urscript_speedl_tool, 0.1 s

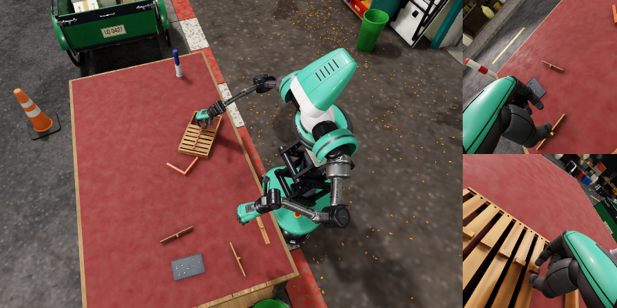R -204 1530 1253, -6 100 2, -95 -7 31, 6, tips 15 31 124, 15 62 125, 7 43 74, -10 40 66, -21 39 59. L 38 1318 570, 0 100 1, 100 0 5, 14, tips 15 -26 124, 15 -67 126, 6 -43 75, -10 -40 66, -21 -39 59. Base. Camera 1579, -1 83 56, 100 2 0

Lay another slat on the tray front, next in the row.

speedl(in_tool([-0.005, 0.005, -0.083, 0.00, 0.00, 0.00]), a=5) # right
rq_move(217) # right
set_thumb([0.000, 0.000, 0.000]) # right
set_index([0.000, 0.000, 0.000]) # right
set_middle([0.000, 0.000, 0.000]) # right
set_ring([0.000, 0.000, 0.000]) # right
set_little([0.000, 0.000, 0.000]) # right
speedl(in_tool([0.000, 0.000, 0.000, 0.00, 0.00, 0.00]), a=5) # left
rq_move(217) # left
set_thumb([0.000, 0.000, 0.000]) # left
set_index([0.000, 0.000, 0.000]) # left
set_middle([0.000, 0.000, 0.000]) # left
set_ring([0.000, 0.000, 0.000]) # left
set_little([0.000, 0.000, 0.000]) # left
set_base([0.000, 0.000, 0.00])
